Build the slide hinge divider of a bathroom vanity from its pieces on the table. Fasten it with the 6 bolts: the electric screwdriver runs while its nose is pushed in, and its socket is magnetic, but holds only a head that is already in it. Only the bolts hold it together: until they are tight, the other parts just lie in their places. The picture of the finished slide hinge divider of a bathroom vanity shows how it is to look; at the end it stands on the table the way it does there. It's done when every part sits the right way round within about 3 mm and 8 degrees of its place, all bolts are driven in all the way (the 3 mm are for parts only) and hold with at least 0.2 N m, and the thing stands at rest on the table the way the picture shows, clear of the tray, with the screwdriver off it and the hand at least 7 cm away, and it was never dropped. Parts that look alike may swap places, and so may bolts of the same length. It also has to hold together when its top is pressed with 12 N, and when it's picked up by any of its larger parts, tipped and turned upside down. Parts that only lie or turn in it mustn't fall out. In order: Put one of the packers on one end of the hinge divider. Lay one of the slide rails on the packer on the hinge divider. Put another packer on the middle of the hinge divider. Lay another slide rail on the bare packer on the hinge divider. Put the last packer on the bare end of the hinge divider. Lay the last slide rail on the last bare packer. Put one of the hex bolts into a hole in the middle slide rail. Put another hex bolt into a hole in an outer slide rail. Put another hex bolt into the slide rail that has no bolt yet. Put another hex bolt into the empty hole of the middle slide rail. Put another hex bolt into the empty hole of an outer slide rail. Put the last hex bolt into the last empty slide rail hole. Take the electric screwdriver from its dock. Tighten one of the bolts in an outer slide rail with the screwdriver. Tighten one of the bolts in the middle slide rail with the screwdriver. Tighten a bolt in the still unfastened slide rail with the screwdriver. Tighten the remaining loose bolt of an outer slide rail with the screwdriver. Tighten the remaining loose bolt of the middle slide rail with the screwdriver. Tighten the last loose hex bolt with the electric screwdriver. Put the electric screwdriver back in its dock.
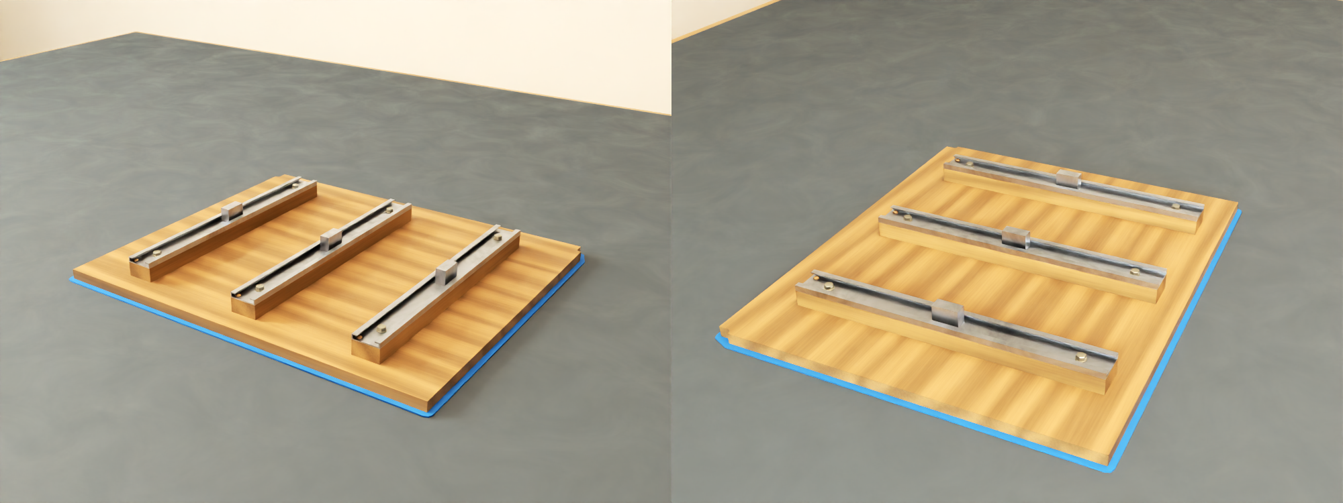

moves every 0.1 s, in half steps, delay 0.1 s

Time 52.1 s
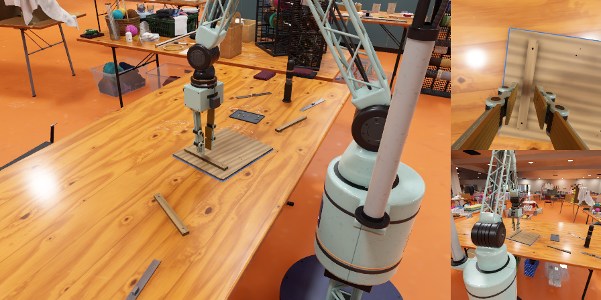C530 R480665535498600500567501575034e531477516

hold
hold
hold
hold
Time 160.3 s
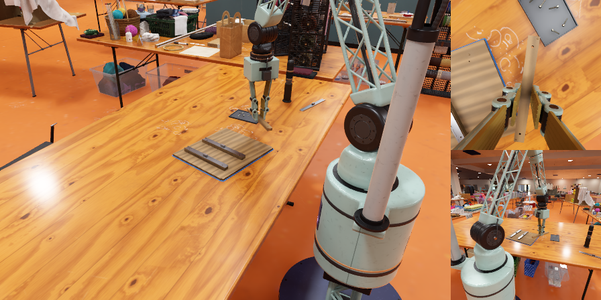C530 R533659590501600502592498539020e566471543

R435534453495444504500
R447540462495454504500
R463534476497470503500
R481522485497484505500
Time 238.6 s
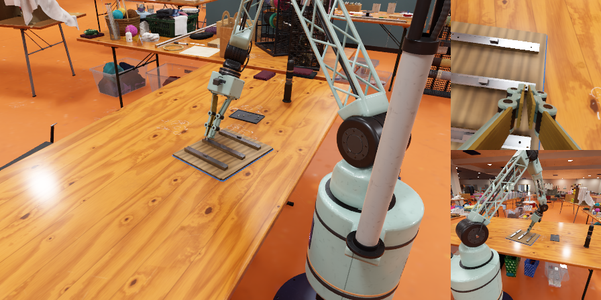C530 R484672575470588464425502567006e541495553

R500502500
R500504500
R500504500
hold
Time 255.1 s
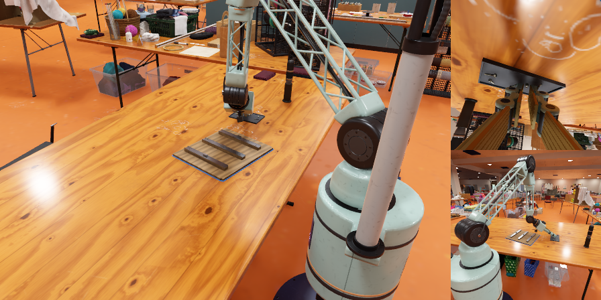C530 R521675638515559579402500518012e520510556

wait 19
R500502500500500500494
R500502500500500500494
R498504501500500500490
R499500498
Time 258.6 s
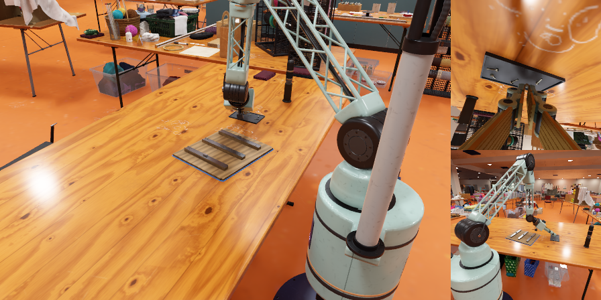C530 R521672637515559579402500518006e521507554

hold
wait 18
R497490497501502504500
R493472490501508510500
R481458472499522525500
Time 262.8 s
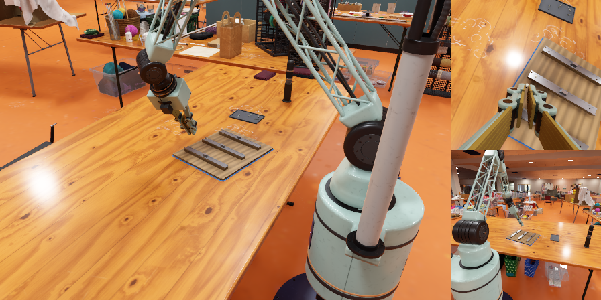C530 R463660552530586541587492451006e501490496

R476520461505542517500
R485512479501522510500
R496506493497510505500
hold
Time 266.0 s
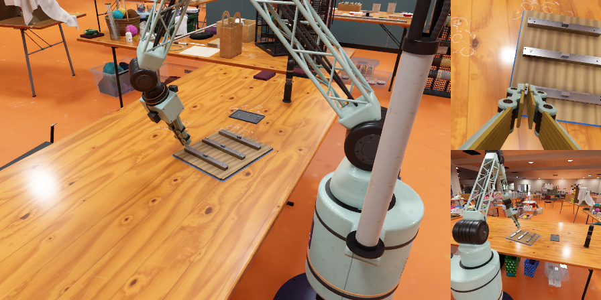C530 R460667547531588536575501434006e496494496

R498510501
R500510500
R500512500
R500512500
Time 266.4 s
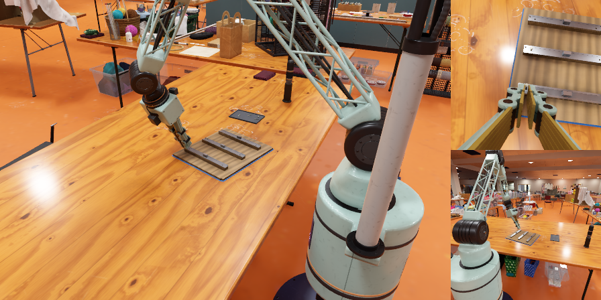C530 R460669547531588536575501434006e494495497

R498512501
R500508500
R501506502
R500504500
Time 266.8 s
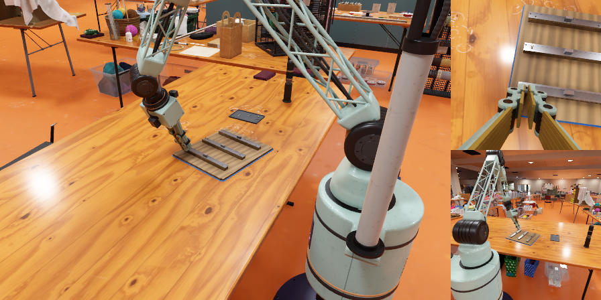C530 R460671547531588536575501434006e493496497

R499504498
hold
R500502500
hold
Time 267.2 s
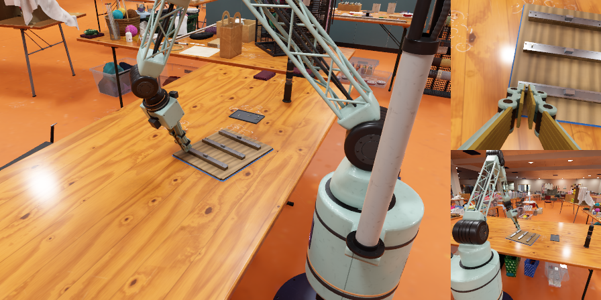C530 R460672547531588537575501434006e493496497

R500504500
hold
R500502500
R500502500
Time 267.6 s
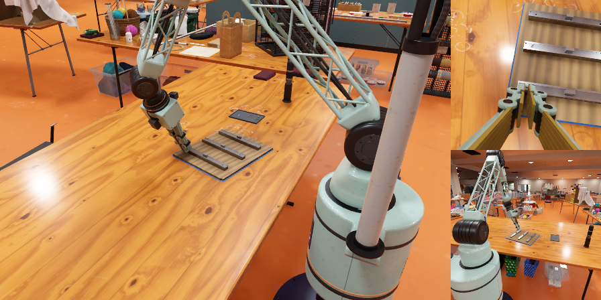C530 R460672547531588536575501434006e492497497

hold
R500502500
R500502500
hold
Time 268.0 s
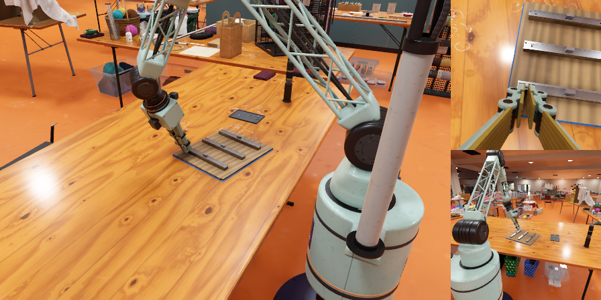C530 R460673547531588536575501434006e492497497

hold
R500500500
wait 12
R500500500500500500514
R500500500500500500507
hold
hold
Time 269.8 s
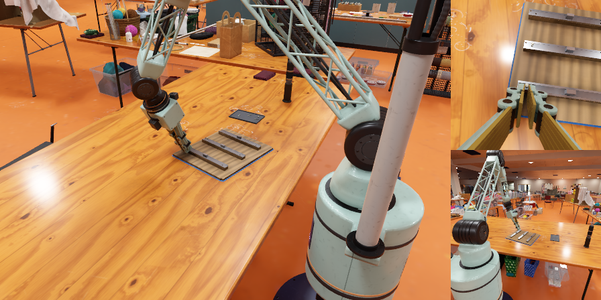C530 R460673547531588536575501434013e492497497

hold
hold
hold
R500496500
R500486500
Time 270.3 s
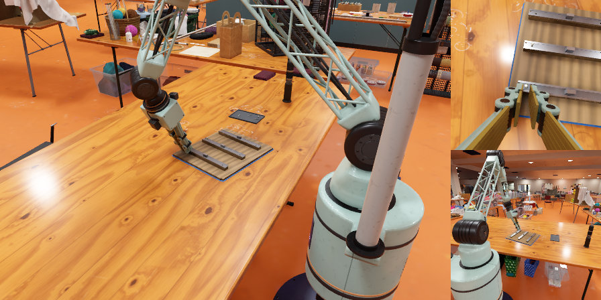C530 R460673547531588536575501434013e492497497

R497468497
R496456495
R498462494
R497476497
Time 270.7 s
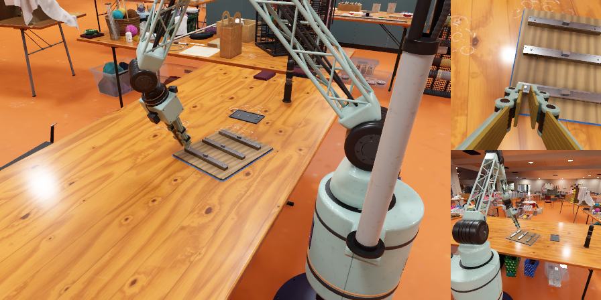C530 R459666546530588537575502434013e496493496

R499490498
R501496502
R501500502
hold
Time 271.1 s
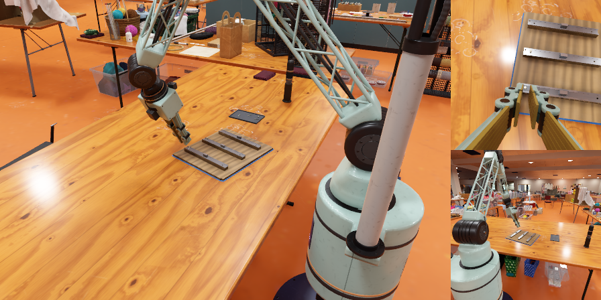C530 R459663546530588536575501434013e498492495

hold
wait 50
R501498504498500501523
R506494513497500503500
R515490527491498505500
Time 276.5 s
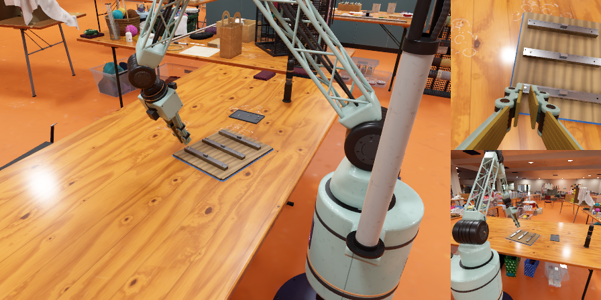C530 R459663546531588536575501434013e498492495

R526486544482496510500
R535484560477496513500
R542486569473498515500
R540490569471496515500
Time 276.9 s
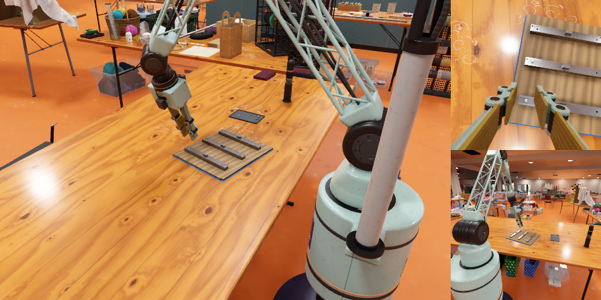C530 R464660556524593527577498436036e508487503

R541494571471496515500
R539496574472496517500
R540500576472496517500
R542500575472496517500
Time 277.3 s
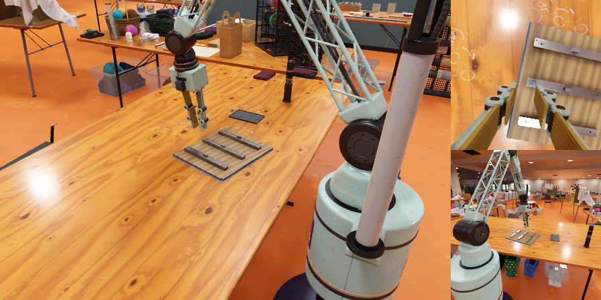C530 R473659571513599506579493439036e522485520

R542504577472496519500
R549506577474494518500
R551506578472494519500
R554510580472496519500
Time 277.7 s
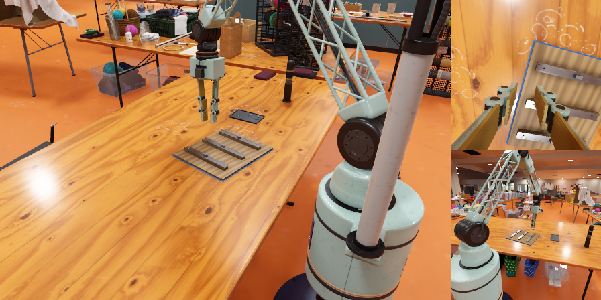C530 R483659589501599486582491443036e533489540

R557512583470496520500
R557508583471496521500
R555508586471496521500
R555508586469496522500
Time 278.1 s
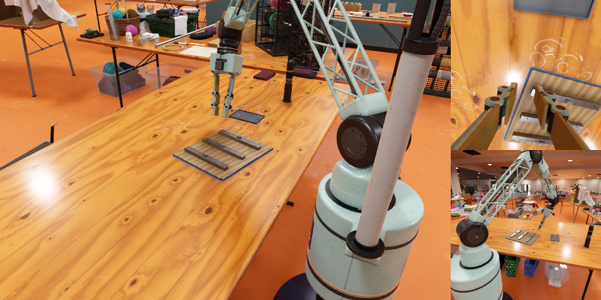C530 R497660609486591461586492449036e548506569

R554514586469496522500
R552514580471496521500
R550516575471496521500
R544520570473498521500
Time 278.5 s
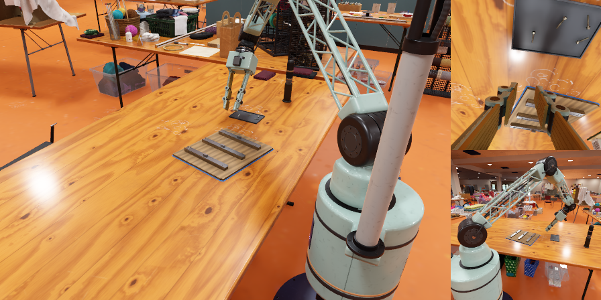C530 R507661626475579444588494453036e556522586

R539524567477498520500
R534528557478498517500
R523534541481500512500
R513536521486500509500
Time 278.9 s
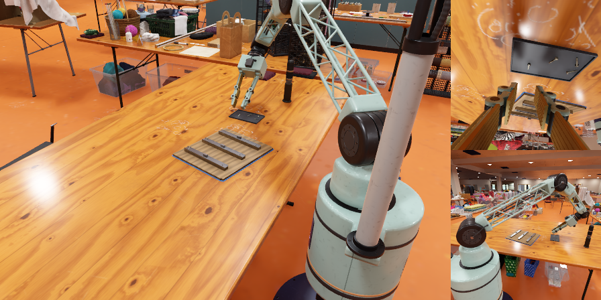C530 R517667642466563430590499456036e567554607

R501528502
R496522493
hold
R499504498
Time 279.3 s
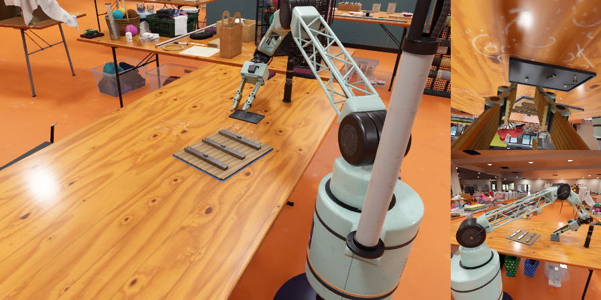C530 R518671643464558427590500456036e567560609

hold
hold
hold
hold
hold
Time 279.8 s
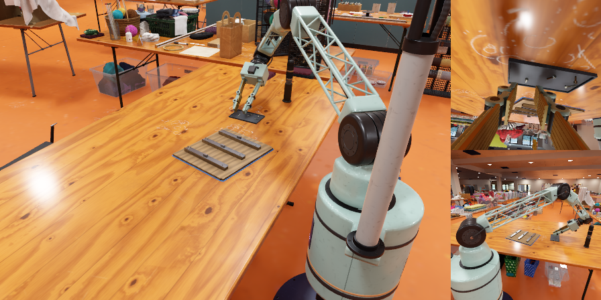C530 R517672643464558427590500456036e567560609

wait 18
R500502500501500502476
R498506499
R498508499
R498508499
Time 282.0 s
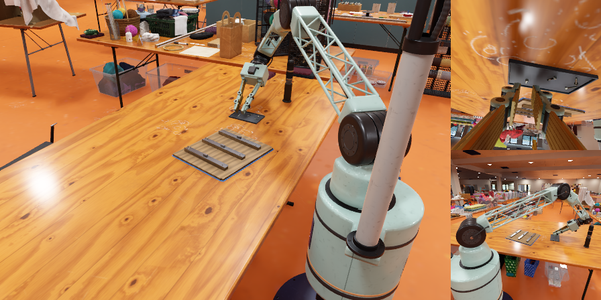C530 R517673643464558427590501456017e567560609

R498508499
R498508499
R500506500
R500504500
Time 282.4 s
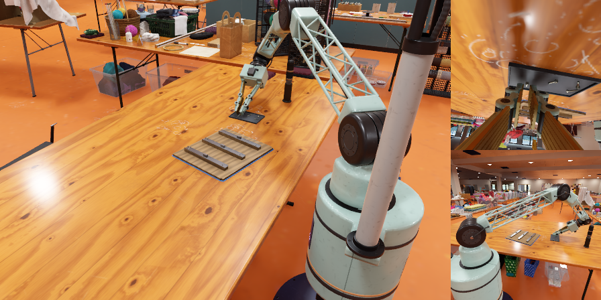C530 R517675643464558427590500456012e567561609

R500504500
R498504501
hold
R500504500
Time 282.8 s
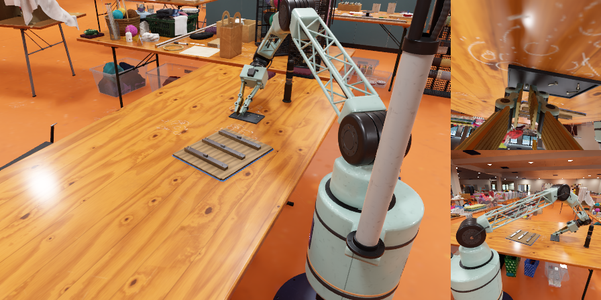C530 R517675643464558427590500456012e567562610

R500506500
R500500500
hold
hold
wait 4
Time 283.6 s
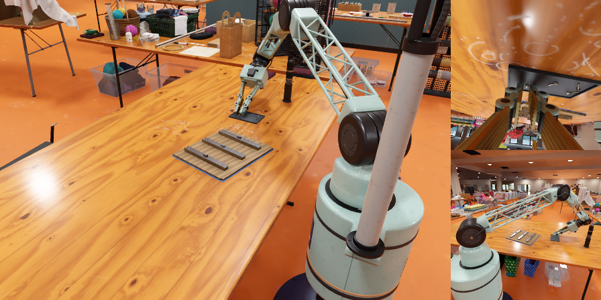C530 R517675643464558427590500456012e567561609

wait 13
R500500500500500500488
R500502500
R499504498
hold
hold
R500504500
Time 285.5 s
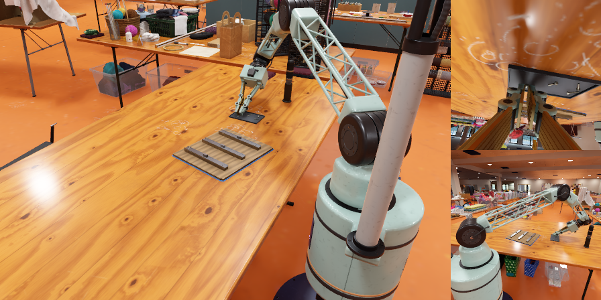C530 R517675642464558427590501456006e567561610

hold
R500500500
R500496500
R500488500
R498484501
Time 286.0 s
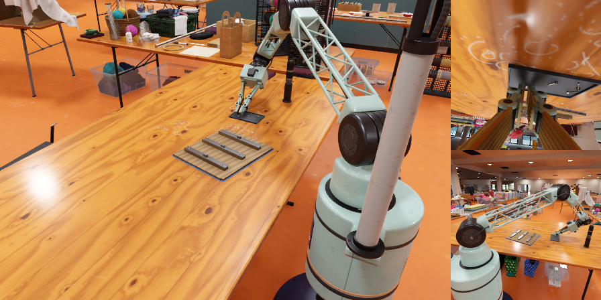C530 R517674642464558427590500456006e567561609

R498486501
R500490500
hold
hold
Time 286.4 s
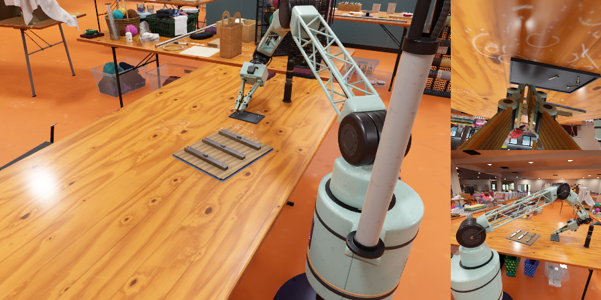C530 R517672643464559427590500456006e567559609

hold
hold
hold
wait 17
R499488496501500498500
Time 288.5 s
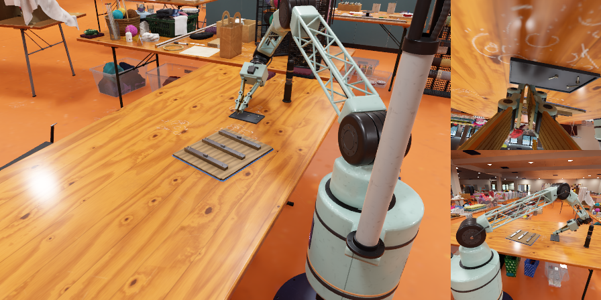C530 R517672643464558427590500456006e567559609

R497470490505500494500
R494460479514502490500
R488462468522502483500
R484464461527500477500
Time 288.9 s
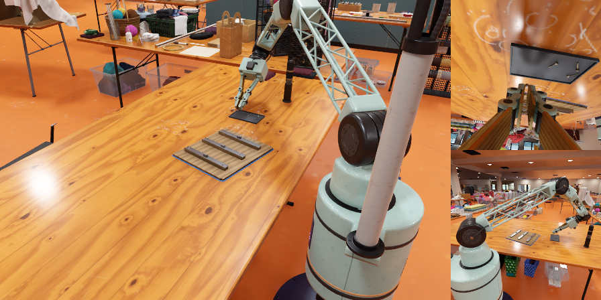C530 R516666639465564431589499454006e566550605

R482470455528500475500
R483476451532502474500
R482482447534502475500
R481482445536502474500
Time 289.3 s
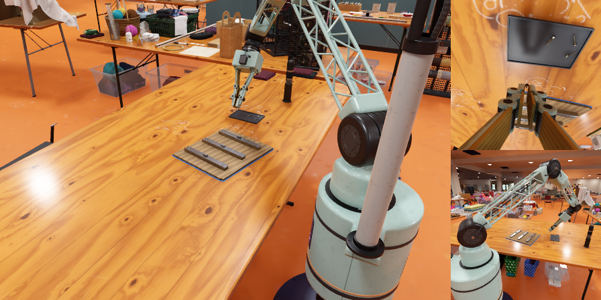C530 R511660627478583450587494451006e558518583

R481484443537504472500
R478486442539504469500
R476490441539504469500
R473490439539506469500
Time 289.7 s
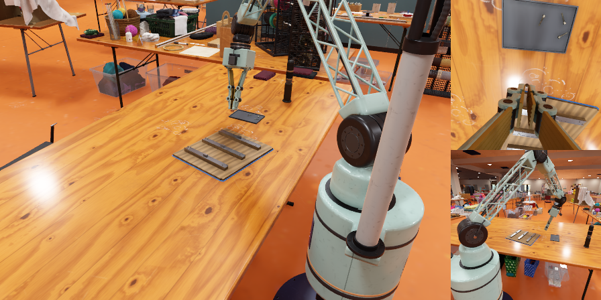C530 R507658616492596472584492446006e552501565

R473490439539506471500
R474490441538504474500
R474492443535504477500
R476496449532506480500
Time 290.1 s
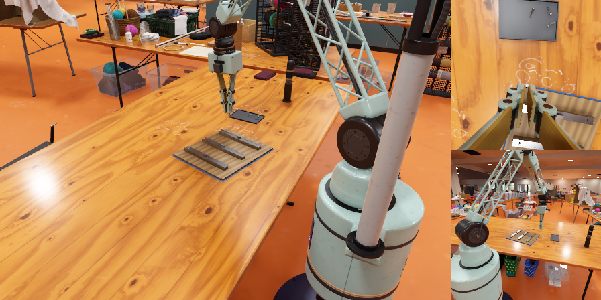C530 R501656603509600501580493440006e541487542

R479504452530506480500
R480508454530504480500
R482514455530504480500
R483520457530506482500
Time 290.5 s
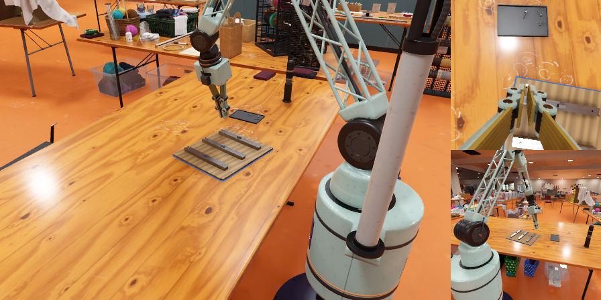C530 R496657592522595523577497436006e531483527

R486522467523504487500
R489516478516502491500
R497510490
hold
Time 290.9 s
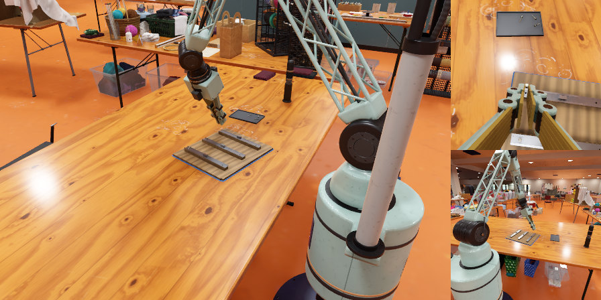C530 R493662585531588537575501434006e517487519

hold
hold
R500500500
R500500500502500499500
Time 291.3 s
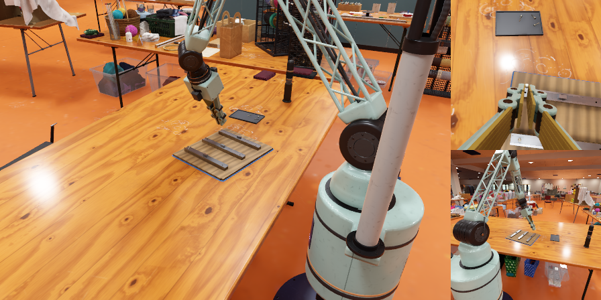C530 R493662585531588536575501434006e518487519

hold
hold
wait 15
R499504498
R499510498
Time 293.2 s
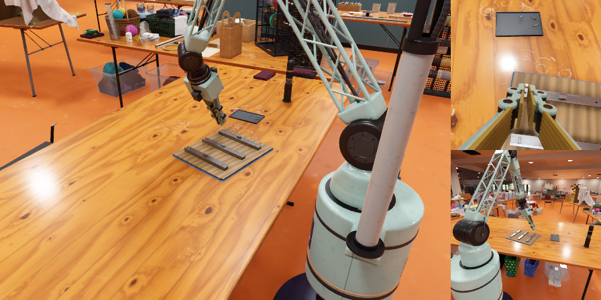C530 R493662585531588537575501434006e517487519

R499512498
R499512498501500502500
R499512498
R499512498501500502500
